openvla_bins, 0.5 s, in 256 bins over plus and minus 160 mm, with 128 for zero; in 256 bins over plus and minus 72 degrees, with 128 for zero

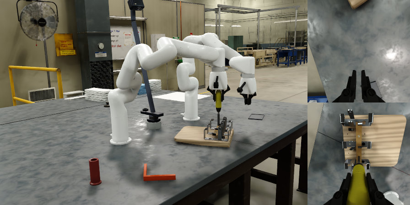R 378 -31 1658, 5 98 17, -94 -2 35, 33. L 610 -11 1843, 4 98 18, -64 -11 76, 11. Camera 538, -4 -98 -19

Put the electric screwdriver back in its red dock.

128 104 124 128 128 128 0 128 128 128 128 128 128 30
